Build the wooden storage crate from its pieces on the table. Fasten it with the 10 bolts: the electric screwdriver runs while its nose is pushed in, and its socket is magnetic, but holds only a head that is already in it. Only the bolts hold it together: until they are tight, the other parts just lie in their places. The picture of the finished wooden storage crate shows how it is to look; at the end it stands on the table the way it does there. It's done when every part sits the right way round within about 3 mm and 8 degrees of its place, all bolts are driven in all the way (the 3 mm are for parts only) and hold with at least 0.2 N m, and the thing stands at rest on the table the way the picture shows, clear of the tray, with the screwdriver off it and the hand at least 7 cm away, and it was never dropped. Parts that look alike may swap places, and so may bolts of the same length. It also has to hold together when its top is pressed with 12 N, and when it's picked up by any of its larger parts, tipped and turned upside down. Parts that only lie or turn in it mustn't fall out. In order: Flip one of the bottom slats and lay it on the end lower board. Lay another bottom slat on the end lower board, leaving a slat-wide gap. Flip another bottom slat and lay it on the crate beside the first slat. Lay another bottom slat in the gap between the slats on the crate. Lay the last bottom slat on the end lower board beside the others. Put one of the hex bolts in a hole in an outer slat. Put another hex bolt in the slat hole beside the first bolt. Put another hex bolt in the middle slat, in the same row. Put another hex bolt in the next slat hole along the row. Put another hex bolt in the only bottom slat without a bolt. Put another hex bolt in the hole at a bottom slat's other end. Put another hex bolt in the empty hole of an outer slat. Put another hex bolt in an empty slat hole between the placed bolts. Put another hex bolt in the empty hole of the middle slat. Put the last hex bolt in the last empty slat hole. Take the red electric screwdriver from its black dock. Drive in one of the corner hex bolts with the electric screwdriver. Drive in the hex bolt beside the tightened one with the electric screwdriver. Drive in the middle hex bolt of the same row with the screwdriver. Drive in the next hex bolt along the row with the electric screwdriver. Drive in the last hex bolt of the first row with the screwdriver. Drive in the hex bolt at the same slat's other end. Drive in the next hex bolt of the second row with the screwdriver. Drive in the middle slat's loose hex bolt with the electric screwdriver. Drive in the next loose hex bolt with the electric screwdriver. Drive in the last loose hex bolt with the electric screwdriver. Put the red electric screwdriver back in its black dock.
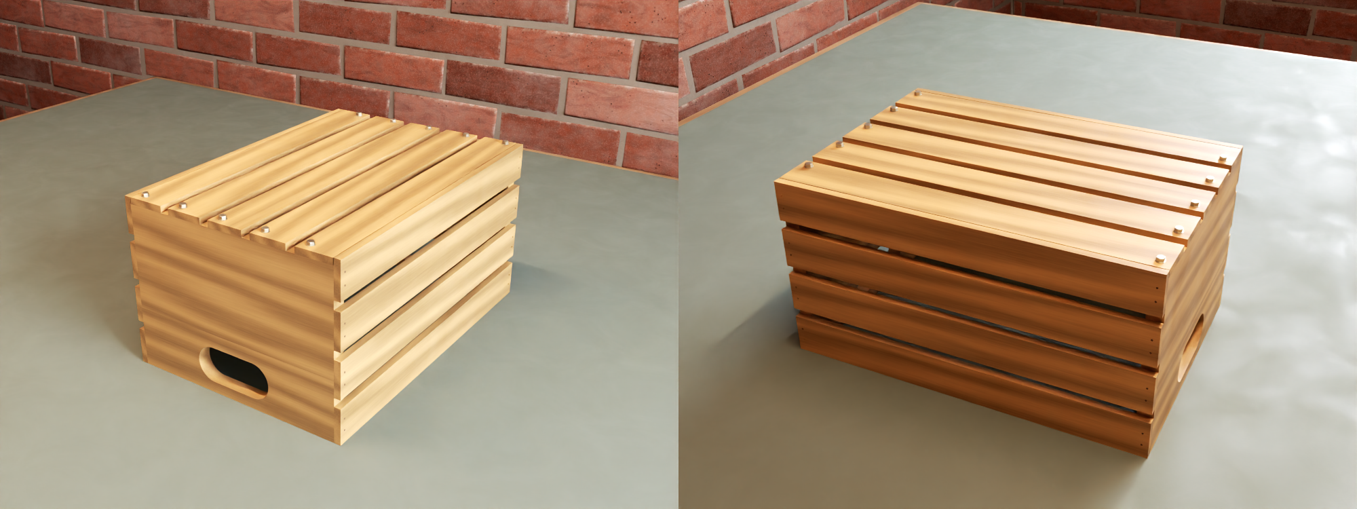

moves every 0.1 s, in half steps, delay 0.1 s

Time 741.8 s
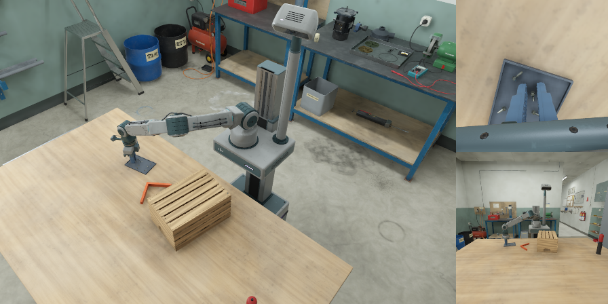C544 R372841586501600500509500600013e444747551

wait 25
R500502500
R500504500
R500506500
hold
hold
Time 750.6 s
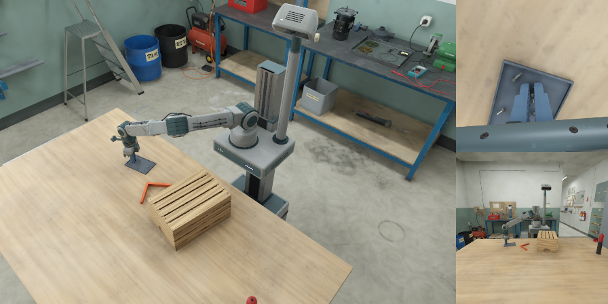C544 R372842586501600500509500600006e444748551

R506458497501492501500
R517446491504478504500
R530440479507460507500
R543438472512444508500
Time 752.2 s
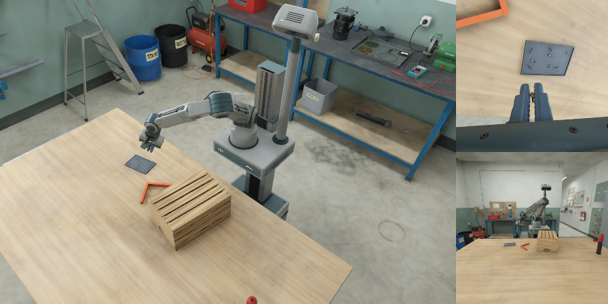C544 R406799564474593525405471508006e500704533

R553474462532436492500
R553476462534436490500
R552482459535438489500
R551490457536440488500
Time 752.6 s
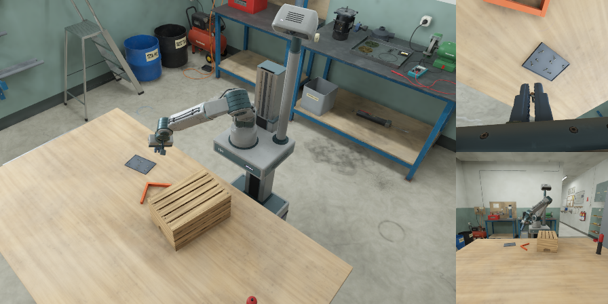C544 R418793556465588533413483454006e517701532

R551498457538442486500
R551498460539442485500
R551496460539442485500
R553496462540442483500
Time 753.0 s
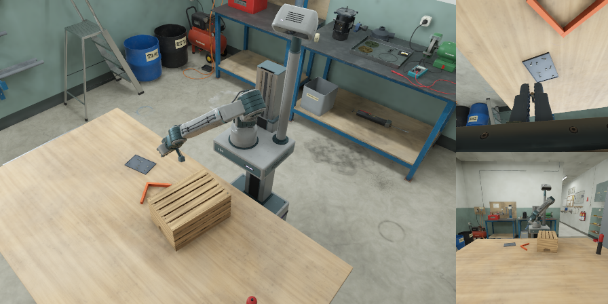C544 R427792548459582539435504424006e530702531

R550496462543444483500
R548496460545446482500
R548498460545448482500
R550498462545450479500
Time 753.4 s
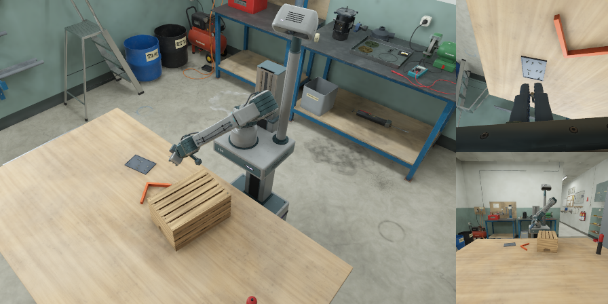C544 R437792541452575546471535411006e541704531

R553498462546450477500
R553496462549452477500
R553496464550454476500
R550498464550454476500
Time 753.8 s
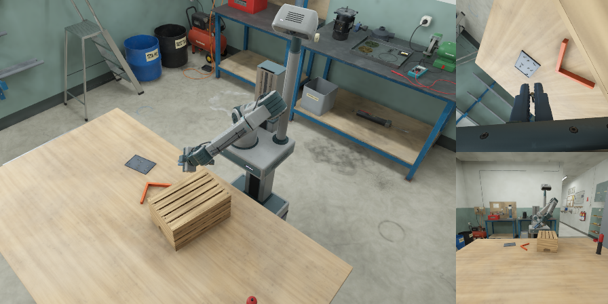C544 R448791533446566551508565424006e549705532

R551500463550456473500
R554500463552458474500
R557500463553460473500
R557500463554462471500
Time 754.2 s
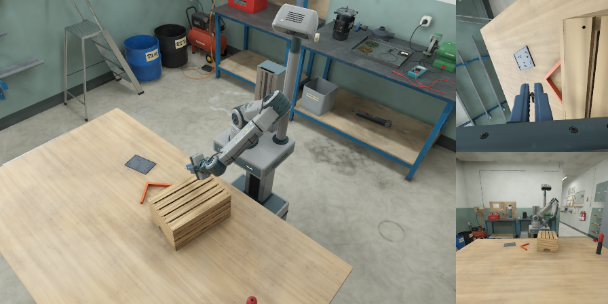C544 R460791525440556557543583464006e553705533

R557502466554464471500
R556502467556464470500
R557502468556466470500e514514494
R558502470556468467500
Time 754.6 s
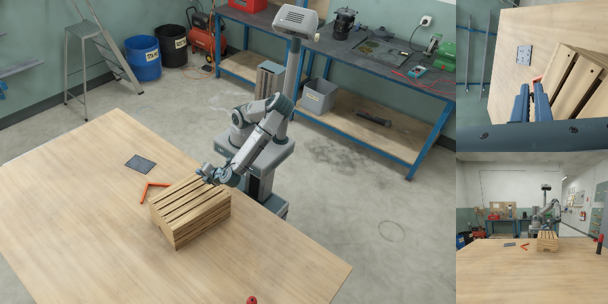C544 R472791518435546561563577510006e555707532

R561502470557470468500
R563502468558472467500
R561502467558474467500
R561500467558476467500
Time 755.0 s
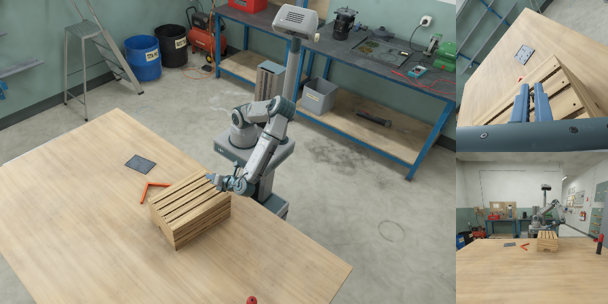C544 R483791512432537563571553546006e556711530

R558498470557480468500
R553498473554482469500e508526483
R540508480546486474500
R524518492531490482500
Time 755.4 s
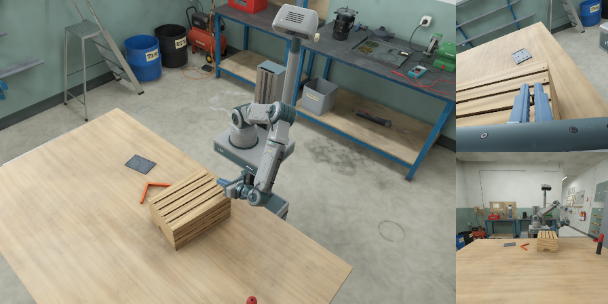C544 R494791506430527566571514569006e557715527

R506526503518494490500
R493526507
R492520506
R496510504
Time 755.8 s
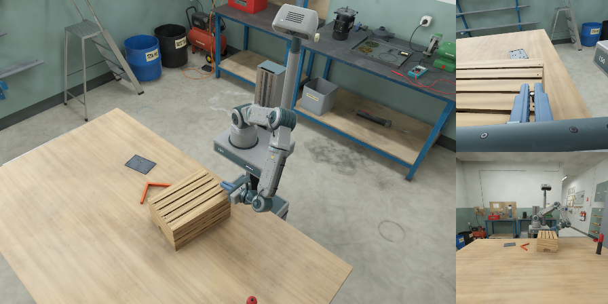C544 R495796506429524566569501573006e557719524

hold
hold
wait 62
R500504500
R500506500
